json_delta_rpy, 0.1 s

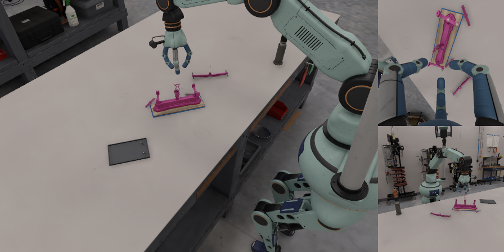R 591 63 182, -17 10 -98, 59 -79 -18, 47, tips 0 -38 145, 24 14 144, -24 14 144. Base. Camera -13 787 836, 42 -55 -73, -80 -60 -1

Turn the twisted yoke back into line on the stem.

{"arm": {"position": {"x": 4.4, "y": 8.7, "z": 0.4}, "rotation": {"roll": 0.8, "pitch": -1.5, "yaw": 7.3}, "grip": 0.12, "thumb": {"thumb_x": 0.0, "thumb_y": -7.5, "thumb_z": 2.6}, "index": {"index_x": 12.7, "index_y": 7.6, "index_z": 5.2}, "middle": {"middle_x": -12.9, "middle_y": 7.1, "middle_z": 5.2}}}
